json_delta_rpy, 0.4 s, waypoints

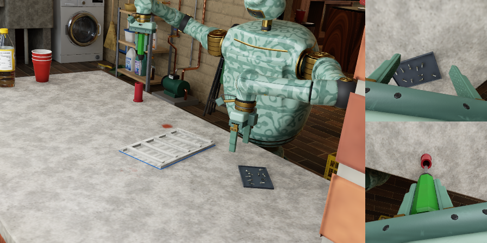R 291 -545 1014, 0 0 -100, 41 -91 0, 31. L 487 204 853, 1 0 -100, -97 -22 -1, 94. Base. Camera 1642 1023 1415, -69 -64 -34, -70 70 9

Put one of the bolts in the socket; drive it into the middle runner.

{"right": {"position": {"x": 0.0, "y": 0.1, "z": 0.8}, "rotation": {"roll": 0.0, "pitch": 0.0, "yaw": 0.1}, "grip": 0.19}, "left": {"position": {"x": 1.9, "y": 68.4, "z": 6.0}, "rotation": {"roll": 0.2, "pitch": -0.1, "yaw": 1.4}, "grip": 0.89}}
